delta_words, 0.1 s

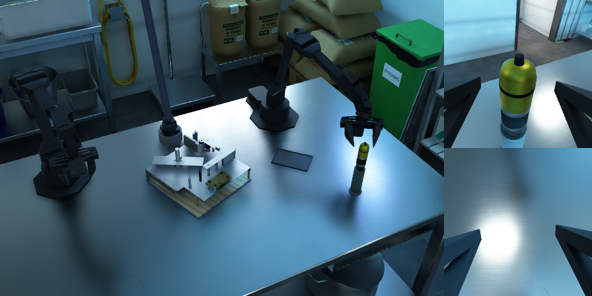R -484 1108 1222, 0 100 0, 91 0 42, 66. L 478 1100 1381, -10 34 -93, -100 -1 10, 66. Camera 1308, -1 63 78, 100 1 0

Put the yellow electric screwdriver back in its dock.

L right 2 up 11 away 17 tipaway 0 close 1
